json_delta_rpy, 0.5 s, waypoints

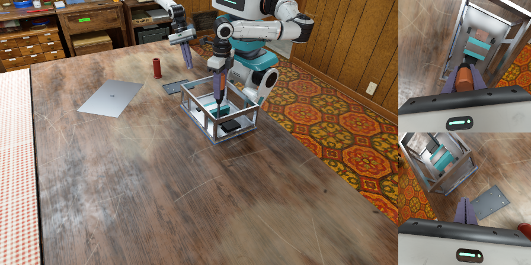R 425 37 890, 6 46 -89, 54 -76 -36, 2. L 520 358 928, 0 1 -100, -94 -34 0, 34. Base. Camera 1174 1041 1522, -48 -59 -65, -78 63 0

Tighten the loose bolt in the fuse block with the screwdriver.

{"right": {"position": {"x": -25.8, "y": 3.4, "z": 26.0}, "rotation": {"roll": -3.6, "pitch": -19.5, "yaw": 34.1}, "grip": 0.00}, "left": {"position": {"x": -0.6, "y": 0.0, "z": 1.3}, "grip": 0.19}, "base": {"forward": 0.2, "left": -0.2, "turn_left": 0.0}}
